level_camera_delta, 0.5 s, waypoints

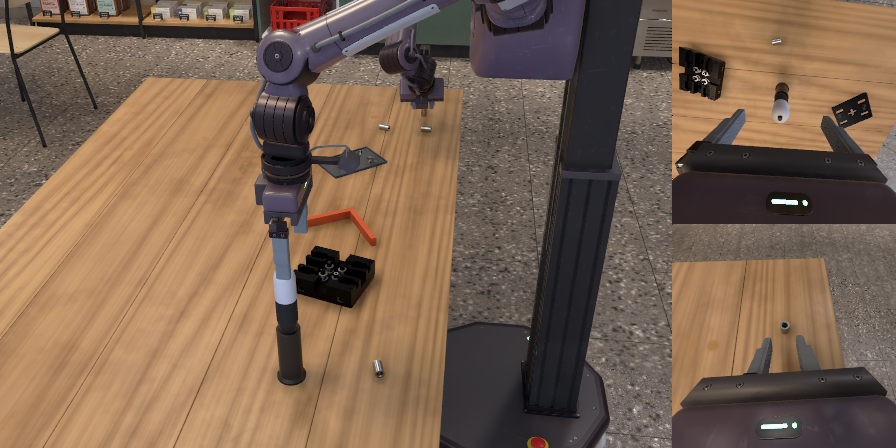R 211 843 1923, 11 71 69, 99 -4 -12, 34. L -80 634 942, 0 100 0, -16 0 -99, 110. Base. Camera 896, -1 53 85, 100 3 0

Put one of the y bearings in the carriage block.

R501505503502505505500 L500499500500500500500 B500500500
